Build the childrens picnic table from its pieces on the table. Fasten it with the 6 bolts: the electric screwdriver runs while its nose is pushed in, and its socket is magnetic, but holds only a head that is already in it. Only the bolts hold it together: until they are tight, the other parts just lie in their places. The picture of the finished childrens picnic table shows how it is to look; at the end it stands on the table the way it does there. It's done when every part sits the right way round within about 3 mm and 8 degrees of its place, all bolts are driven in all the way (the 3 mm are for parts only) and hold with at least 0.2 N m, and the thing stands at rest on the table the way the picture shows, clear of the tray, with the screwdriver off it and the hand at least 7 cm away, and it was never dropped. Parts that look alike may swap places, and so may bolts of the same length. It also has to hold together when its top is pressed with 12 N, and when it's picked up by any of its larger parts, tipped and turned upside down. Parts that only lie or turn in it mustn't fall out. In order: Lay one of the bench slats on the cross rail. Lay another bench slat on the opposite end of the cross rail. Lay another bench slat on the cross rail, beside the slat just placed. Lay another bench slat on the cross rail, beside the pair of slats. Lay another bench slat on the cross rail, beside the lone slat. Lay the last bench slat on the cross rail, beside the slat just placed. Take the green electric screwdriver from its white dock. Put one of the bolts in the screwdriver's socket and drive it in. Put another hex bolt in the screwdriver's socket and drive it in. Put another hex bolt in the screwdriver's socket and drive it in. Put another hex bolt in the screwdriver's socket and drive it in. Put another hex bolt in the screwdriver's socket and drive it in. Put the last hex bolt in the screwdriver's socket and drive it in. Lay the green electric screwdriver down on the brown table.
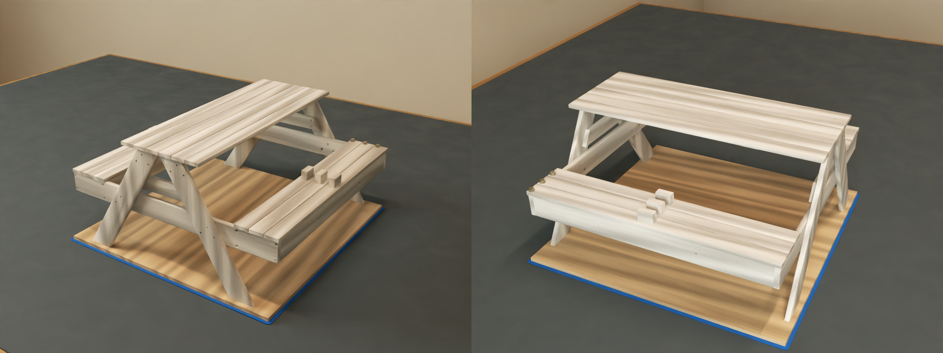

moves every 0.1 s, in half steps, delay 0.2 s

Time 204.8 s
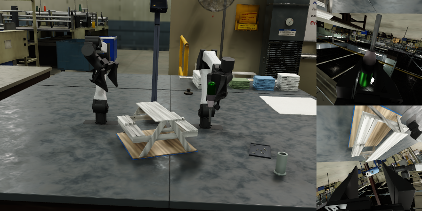C516 R453582619576560475548476585066 L553583578439516422579499438036

R548466494483470487500 L404436560480544500500
R550466494483470487500 L404428560478546501500
R548468494483472487500 L406422558476546503500
R545472493481474488500 L405418556476546505500
R544474493481476488500 L405422556476546505500
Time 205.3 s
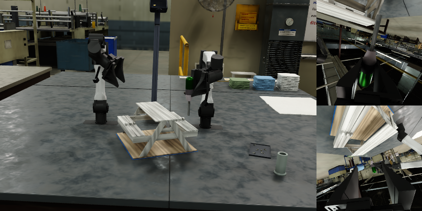C516 R462576619585551485527482595066 L533580590418515445556501417036

R542474495483478489500 L405426556479546506500
R538474496485480489500 L407436554481544506500
R534476495485482489500 L407442556485544507500
R532480496486484491500 L412446557483542508500
R530482496488486492500 L420446557481540508500
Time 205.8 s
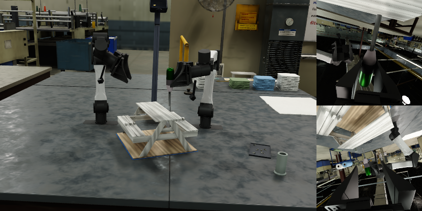C516 R471572619590543495509491599066 L509573605403511479522500402036

R528484496491488494500 L431446553480536510500
R524486495493492493500 L442446547480532510500
R520488498495494495500 L455450538480526510500
R518492498 L466452532480520510500
R514494499 L476456523482514510500
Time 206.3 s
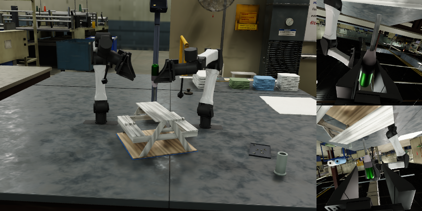C516 R476570619592540499503496600066 L496571616400510500500500400036

hold
hold
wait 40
R505496497
R515488495500498498500
R527478494
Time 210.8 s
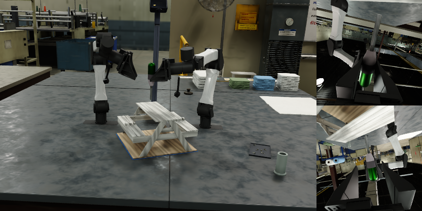C516 R477569619592539500502496600066 L494571619401510504496499400036

R539466492
R545460491496500499500
R553464489
R559472490
R558482492
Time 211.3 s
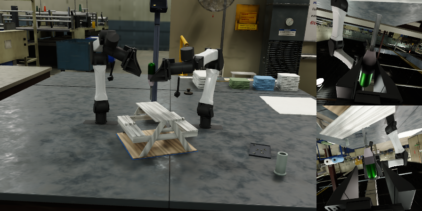C516 R484563619592538501500496600066 L494571619401510504496499400036

R549488492498502502500
R537490492
R527492492
R517494494
R513494493
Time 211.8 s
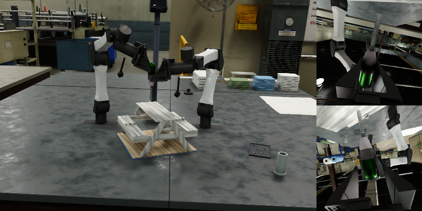C516 R495560619592539501501496600066 L494571619401510504496499400036

hold
R507494493498500500460
R505496495498500500460
R505498495498500500460
R504500497498500500460
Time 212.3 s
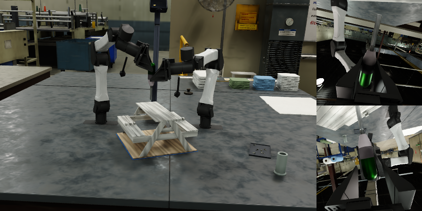C516 R497559618592539501500496600053 L494571619401510504496499400036

R503500495498502500490 L494458501484506511500
R503500495498502500490
R503500495498500500490
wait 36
R504494497498500498500 L496464503486504509500
R504488499495498495500 L496476503491502506500
R504480501493498493500 L498488502495502503500
R505474503490496492500 L498498502500500500527
R503470504490496490500 L500502502502500500500
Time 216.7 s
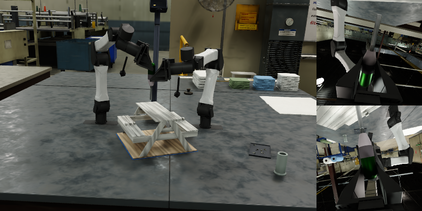C516 R497559618592539501501496600035 L494571618401510504496499400036

hold
hold
L498502502
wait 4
L511502502
L527502503
L548504506500502500500
L567504507
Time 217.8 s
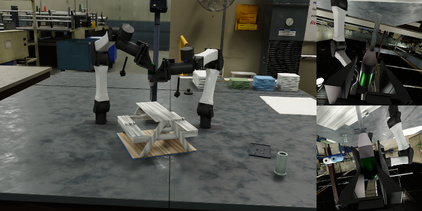C516 R497559618592539501501496600035 L496571618401510504496500400063

R505470505 L574512495507494496500
L579522476519482492500
L583536456530468488500
L586538443538456486500
L589538437542448485500
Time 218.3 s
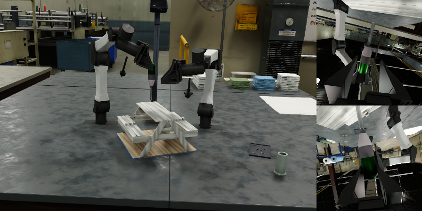C516 R497559618592539501501496600035 L511575614401514496505508400063

L593544436546444484460
L597552443547444482460
L600558449547444482460
L601560453545446483477
L601562457545446483500
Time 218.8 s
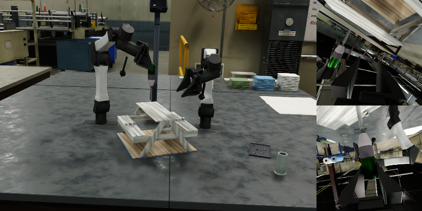C516 R497559618592539501501496600035 L533587600413534464548537420026

L601560457545448481500
L600558459545452481500
L602556459545454479500
L602556459545456479500
L601554457545454479500
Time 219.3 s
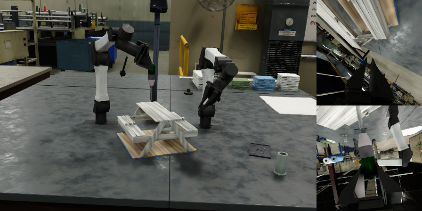C516 R497559618592539501501496600035 L557602590440562450580548463014

L601554453545454481500
L603554454545452481500
L605556456543452481500
L605558464541450479500
L604560468539448480500
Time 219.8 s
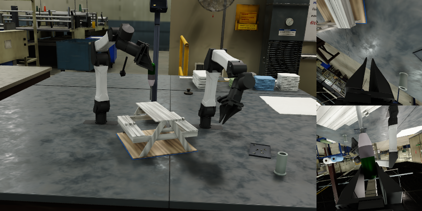C516 R497559618592539501501496600035 L581614578470587460592537512014

L597560476537450480500
L592560481533452481500
L581556487529456484500
L568548494523462485500
L554542495516470489500
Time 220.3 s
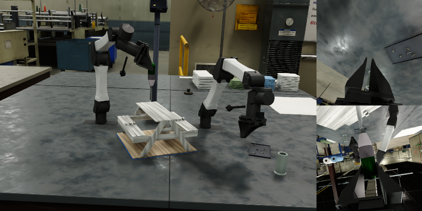C516 R497559618592539501501496600035 L603628571498598480583513555014

L540536496511478492500
L528528496505486495500
hold
L510510498502496498500
hold
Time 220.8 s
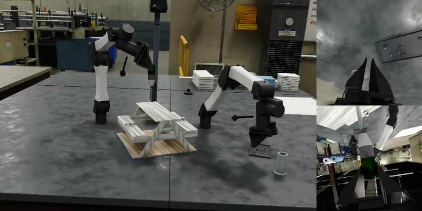C516 R497559618592539501501496600035 L613635569508599489572502569014

hold
hold
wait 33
L511510504502492500500
L521516514505482503500
L534526528507472507500
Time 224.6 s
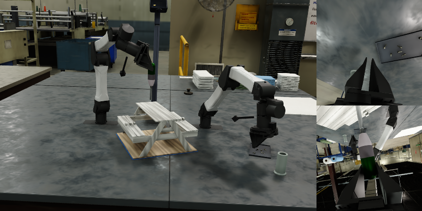C516 R497559618592539501501496600035 L613635569508599489571502570014

L541536541510462510500
L540538547513458514500
L536534546511456516500
L531530543511460516500
L524528538509464514500
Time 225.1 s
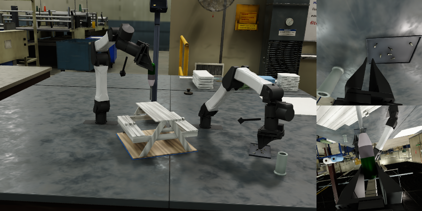C516 R497559618592539501501496600035 L624640578504600496545502589014

L516532527507474513500
L511532516504482509500
L508530509503488505500
L503524504
hold
